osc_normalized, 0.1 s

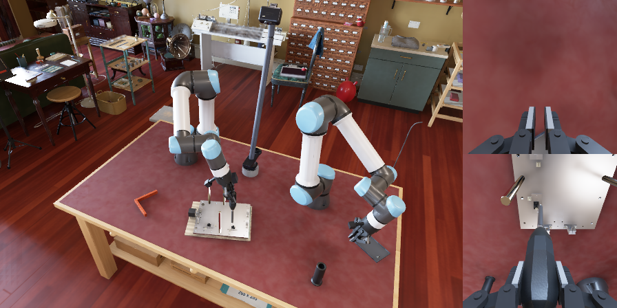R 451 84 239, -11 32 -94, -94 -34 -1, 32. L 313 635 93, -3 -34 -94, -85 -49 20, 10. Camera 1371 488 1252, -72 -33 -61, -42 91 2

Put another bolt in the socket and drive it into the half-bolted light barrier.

[0.000, 0.000, 0.000, 0.000, 0.000, 0.000, 0.48, -0.015, 0.099, -0.023, 0.064, 0.009, 0.086, 0.77]
